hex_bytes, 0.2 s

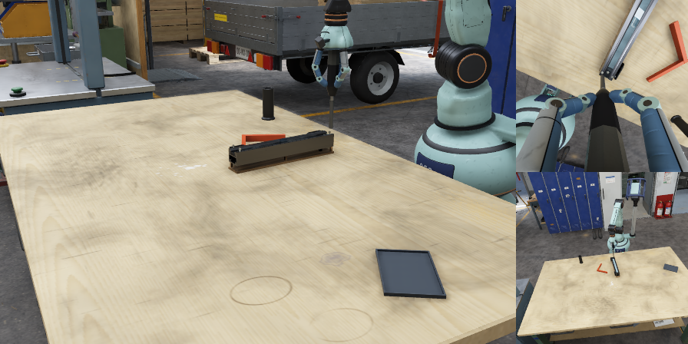R 201 287 1498, 0 100 1, -46 -1 89, 24, tips 0 -18 145, 20 9 146, -17 11 145. Base. Camera 489, 0 34 94, 100 1 0

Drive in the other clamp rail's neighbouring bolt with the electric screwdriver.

8447DA81E800800800EFD800800800800800800800800800800800800
